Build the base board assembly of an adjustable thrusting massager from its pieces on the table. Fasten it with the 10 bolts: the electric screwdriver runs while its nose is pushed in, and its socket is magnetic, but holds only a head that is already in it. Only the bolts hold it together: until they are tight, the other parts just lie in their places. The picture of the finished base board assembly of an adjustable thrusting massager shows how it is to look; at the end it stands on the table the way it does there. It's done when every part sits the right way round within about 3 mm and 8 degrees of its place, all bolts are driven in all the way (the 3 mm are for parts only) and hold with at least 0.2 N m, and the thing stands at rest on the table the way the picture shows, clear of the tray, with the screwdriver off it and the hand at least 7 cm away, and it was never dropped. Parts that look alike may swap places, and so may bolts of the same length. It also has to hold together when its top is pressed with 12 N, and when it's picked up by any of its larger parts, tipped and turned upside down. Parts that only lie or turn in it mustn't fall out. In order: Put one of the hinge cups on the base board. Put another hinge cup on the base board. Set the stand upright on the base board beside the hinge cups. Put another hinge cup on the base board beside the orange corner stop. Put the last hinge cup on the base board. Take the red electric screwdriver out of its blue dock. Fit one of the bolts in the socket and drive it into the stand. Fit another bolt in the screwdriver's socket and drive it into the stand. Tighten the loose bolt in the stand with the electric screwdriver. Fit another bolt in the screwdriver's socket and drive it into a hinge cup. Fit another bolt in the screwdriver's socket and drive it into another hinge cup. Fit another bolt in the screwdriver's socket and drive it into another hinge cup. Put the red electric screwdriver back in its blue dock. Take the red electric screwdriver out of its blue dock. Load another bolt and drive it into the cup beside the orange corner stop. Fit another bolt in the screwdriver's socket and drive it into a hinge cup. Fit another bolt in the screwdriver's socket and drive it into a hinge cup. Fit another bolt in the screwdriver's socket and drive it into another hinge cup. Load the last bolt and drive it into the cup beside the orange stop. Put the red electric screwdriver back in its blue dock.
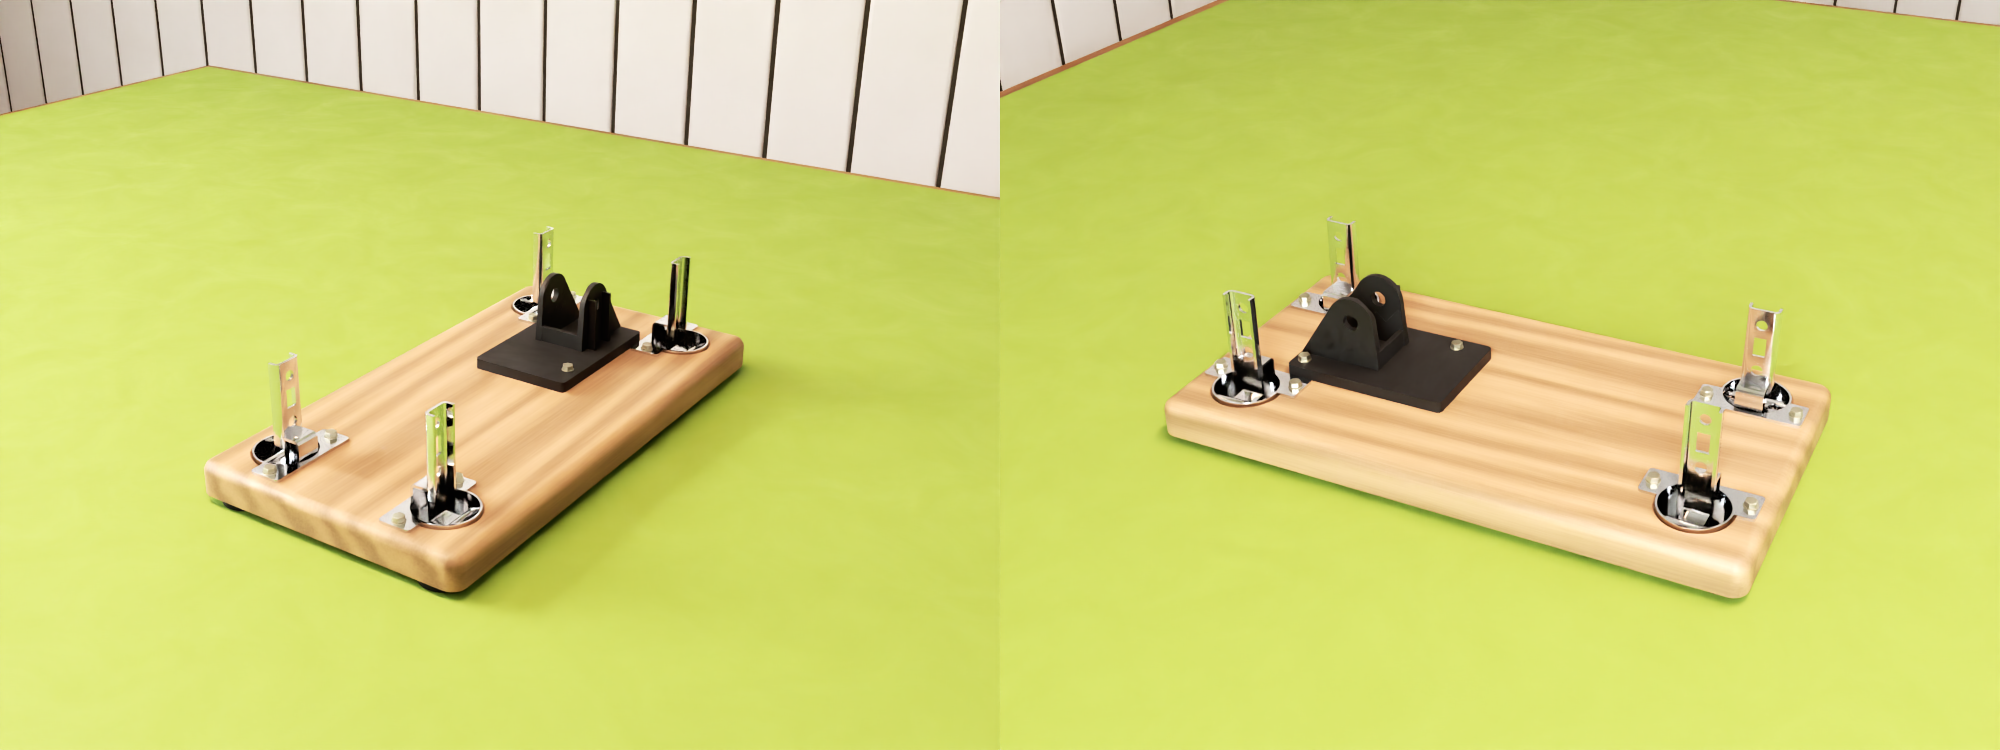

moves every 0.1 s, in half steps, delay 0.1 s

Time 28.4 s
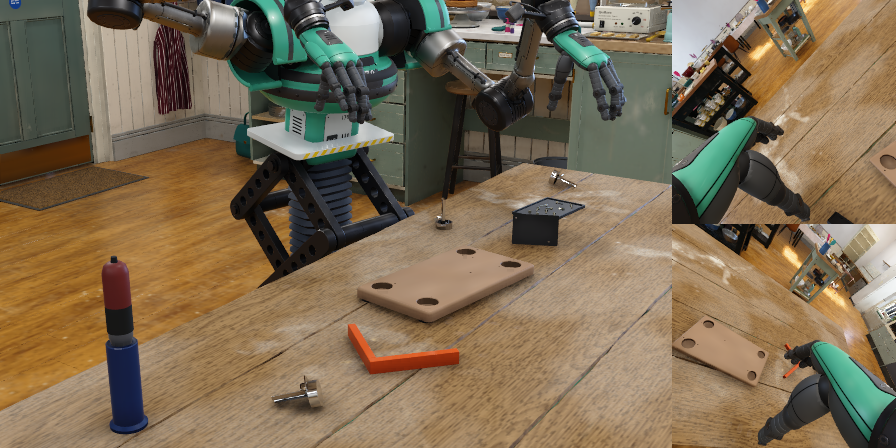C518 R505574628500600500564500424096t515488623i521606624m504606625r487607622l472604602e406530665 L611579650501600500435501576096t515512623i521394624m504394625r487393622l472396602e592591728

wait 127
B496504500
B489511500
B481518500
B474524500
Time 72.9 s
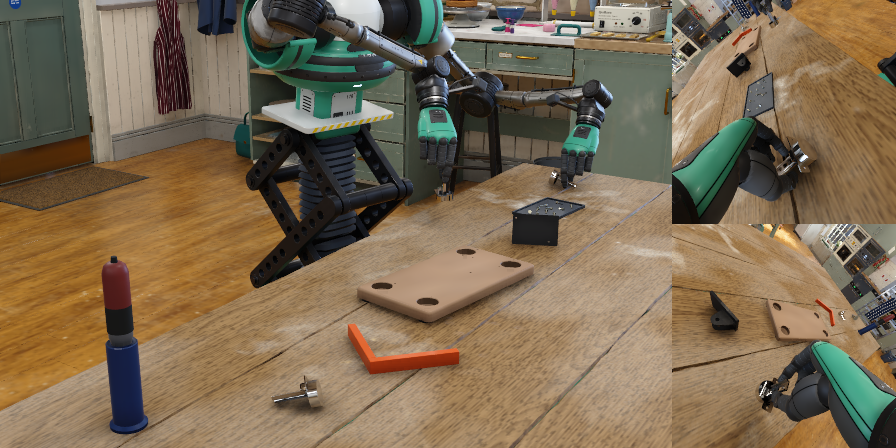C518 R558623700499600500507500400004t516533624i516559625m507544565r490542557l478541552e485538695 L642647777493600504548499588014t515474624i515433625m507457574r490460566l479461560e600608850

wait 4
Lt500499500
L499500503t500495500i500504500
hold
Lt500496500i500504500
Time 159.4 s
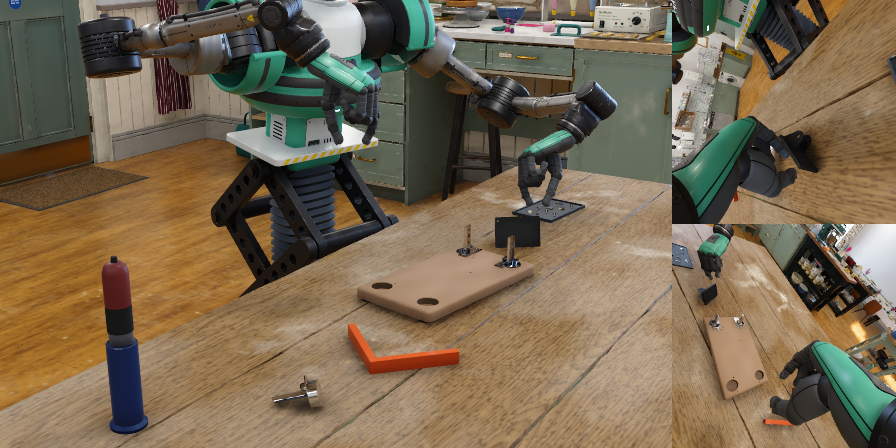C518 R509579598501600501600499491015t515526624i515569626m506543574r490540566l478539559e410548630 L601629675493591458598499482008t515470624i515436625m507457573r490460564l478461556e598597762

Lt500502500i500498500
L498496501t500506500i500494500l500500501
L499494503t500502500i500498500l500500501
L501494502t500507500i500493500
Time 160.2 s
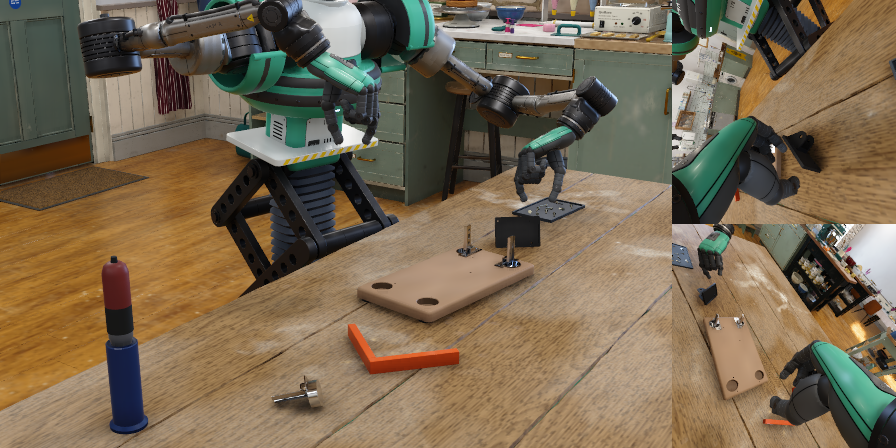C518 R509579598501600501600499491015t515526624i515569626m506543574r490540566l478539559e410548630 L601627675493591458598499482026t515482624i515424625m507457574r490460566l478460559e598596762

Lt500517500i500484500
Lt500517500i500483500
Lt500517499i500484499
Li500490498
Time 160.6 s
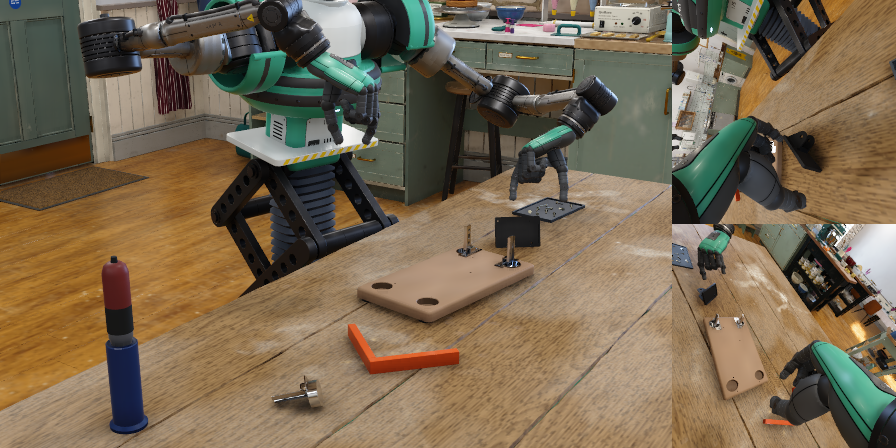C518 R509579598501600501600499491015t515526624i515569626m506543574r490540566l478539559e410548630 L601626675493591458598499482060t515503624i515401626m507457574r490460566l478460559e598596762

hold
hold
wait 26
L493502499500496500500
L482506496500490500500
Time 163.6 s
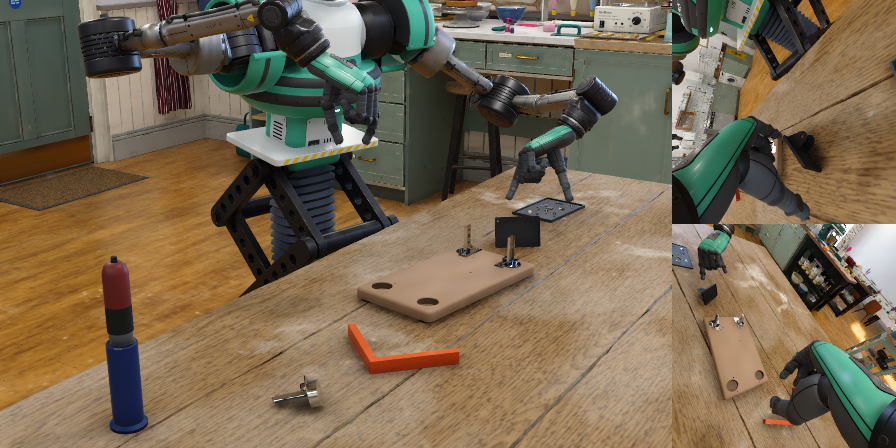C518 R509579598501600501600499491015t515526624i515569626m506543574r490540566l478539559e410548630 L601626675493591458598499482069t515511623i515398625m507457574r490460566l478460559e598596762

L468512493500482500500t500501500
L457516490500474500500
L457518490500472500500
L467512491498478501500
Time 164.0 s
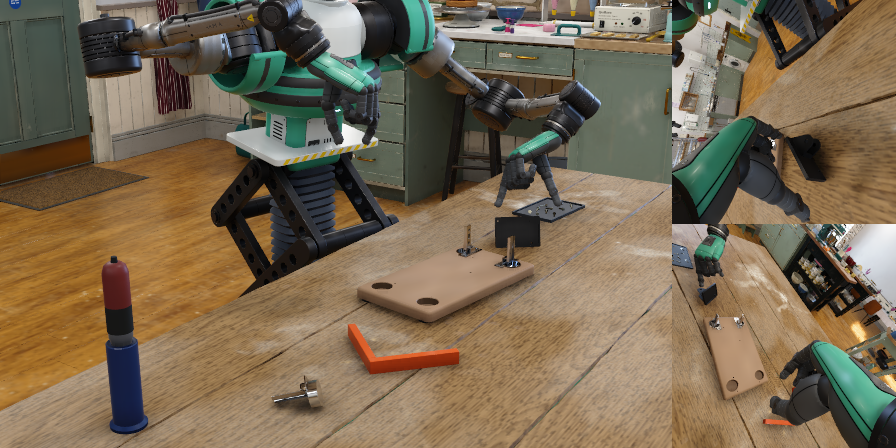C518 R509579598501600501600499491015t515526624i515569626m506543574r490540566l478539559e410548630 L594629673500591458600499497070t515512623i515398625m507457574r490460566l478460559e596599766

L480508493498486501500
hold
hold
hold
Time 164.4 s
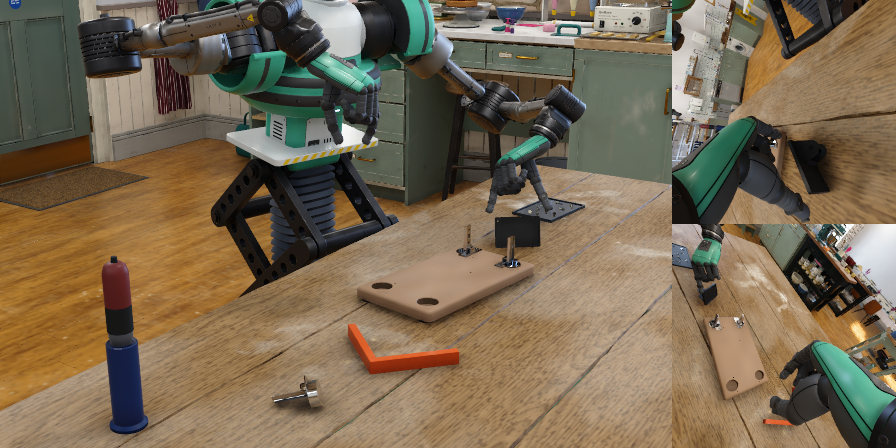C518 R509579598501600501600499491015t515526624i515569626m506543574r490540566l478539559e410548630 L591631672503590457600499506070t515512623i515398625m507457574r490460566l478460559e594601769

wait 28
L498504501
L497512502
L497520502
L499520503
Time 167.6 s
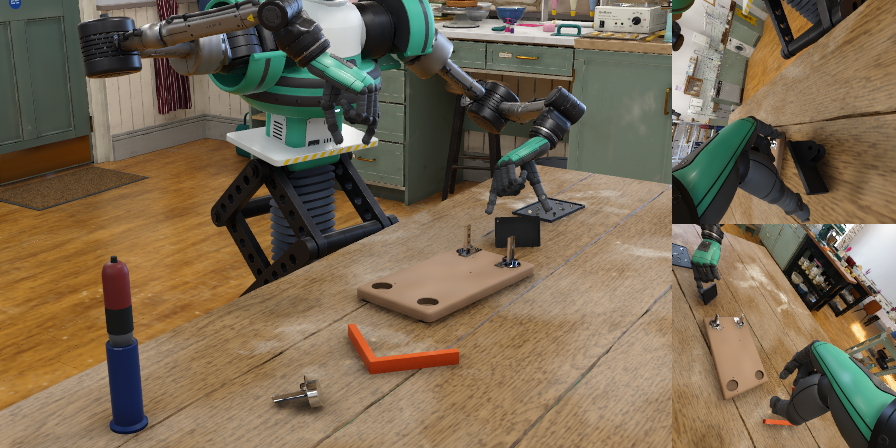C518 R509579598501600501600499491015t515526624i515569626m506543574r490540566l478539559e410548630 L590632672503590457600499506070t515512623i515398625m507457574r490460566l478460559e594601769

L501518502
L500516500
L500514500
hold
